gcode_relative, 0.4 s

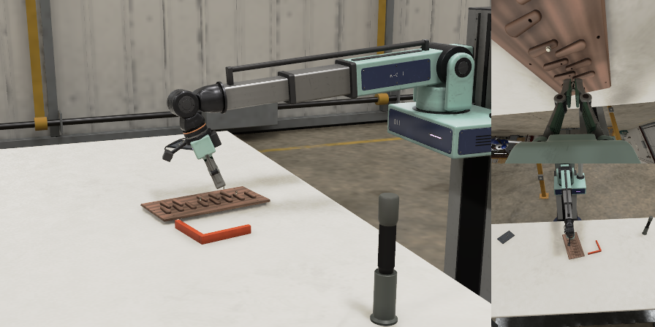R 735 31 61, -38 6 -92, -17 -99 0, 6. Base. Camera 1272 1816 601, -31 -91 -26, -95 33 -1

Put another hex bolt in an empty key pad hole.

G91 G1 X0.8 Y2.0 Z-6.7 A-0.1 B0.1 C-0.1 S0.0
